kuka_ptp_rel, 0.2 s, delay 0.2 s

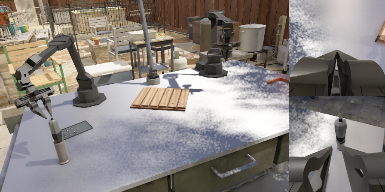R joints -37 18 84 43 64 -77, 536 -667 181, 60 33 -73, 45 -89 -4, 19. L joints 24 -15 113 0 77 -1, 328 350 187, 8 -4 -100, -42 -91 0, 0. Camera 1384 -551 574, -86 29 -41, 35 93 -8

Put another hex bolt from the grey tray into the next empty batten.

R: PTP_REL {A1 2.43, A2 -2.40, A3 3.18, A4 -8.31, A5 4.60, A6 8.28}
R: GRIP(13.3)
